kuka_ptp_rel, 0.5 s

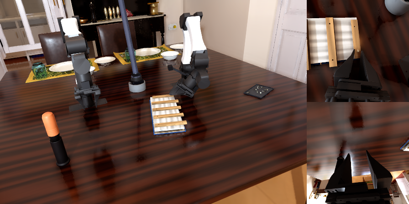R joints 0 -5 108 62 90 1, 329 -300 121, 25 -1 -97, 1 100 -1, 45. L joints 15 8 131 54 54 68, 223 119 42, -33 -51 -79, -84 54 0, 18. Camera 1188 -324 542, -84 29 -46, 36 93 -7

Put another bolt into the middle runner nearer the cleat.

R: PTP_REL {A1 0.76, A2 0.85, A3 -0.67, A4 -0.68, A5 -0.55, A6 -0.99}
R: GRIP(34.9)
L: PTP_REL {A1 -0.17, A2 -0.87, A3 -0.97, A4 2.45, A5 0.28, A6 -0.05}
L: GRIP(13.9)
